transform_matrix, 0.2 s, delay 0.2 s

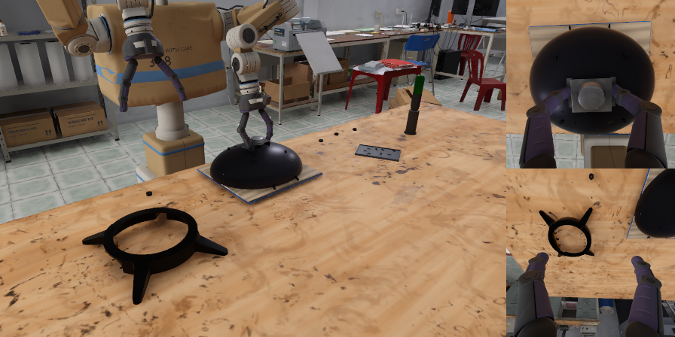R 459 -241 301, 26 0 -97, 0 100 0, 126, tips 0 -74 146, 0 74 147. L 430 89 111, 26 0 -97, 3 -100 1, 56, tips 0 38 146, 0 -35 146. Base. Camera 1297 -578 542, -72 54 -43, 60 80 0
right matrix: -0.966 -0.005 0.260 0.459 -0.005 1.000 -0.002 -0.241 -0.260 -0.003 -0.966 0.301; gripper: 0.126; thumb: 0.000 -0.074 0.146; index: 0.000 0.074 0.147
left matrix: 0.966 0.033 0.257 0.430 0.034 -0.999 0.002 0.089 0.257 0.007 -0.966 0.111; gripper: 0.056; thumb: 0.000 0.038 0.146; index: 0.000 -0.035 0.146
base: 0.000 0.000 0.000

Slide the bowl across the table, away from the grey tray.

right matrix: -0.966 -0.005 0.260 0.458 -0.005 1.000 -0.002 -0.241 -0.260 -0.003 -0.966 0.301
left matrix: 0.966 0.033 0.258 0.430 0.034 -0.999 0.002 0.089 0.258 0.007 -0.966 0.106; gripper: 0.041; thumb: 0.000 0.008 0.137; index: 0.000 0.008 0.129
